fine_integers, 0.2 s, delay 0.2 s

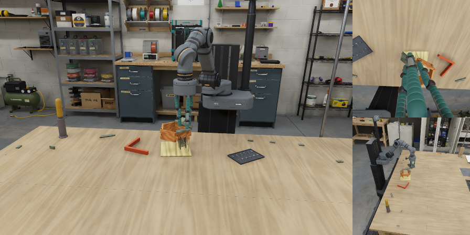R 577 -181 178, 1 2 -100, 78 -63 -1, 35. Base. Camera 1678 -116 595, -94 -9 -33, -10 100 0
57671,-18102,17831,-28224,-13442,-303,3518,0,0,0

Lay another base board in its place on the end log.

54526,-25610,16962,-26386,-16846,-274,2963,5,0,0
